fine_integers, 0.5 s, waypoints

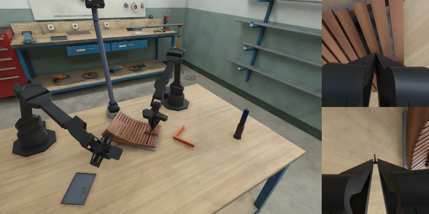R 421 -134 77, -22 46 -86, -53 68 50, 6. L 304 143 48, 14 -22 -96, 85 53 0, 0. Camera 1048 -253 751, -72 43 -54, 49 87 4
42067,-13351,7661,9276,-28160,-8084,618,30419,14261,4773,14030,25395,-1875,0

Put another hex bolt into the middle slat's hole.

41177,-4967,8274,16593,-26231,-13113,0,30417,14274,4786,14055,25364,-1911,0
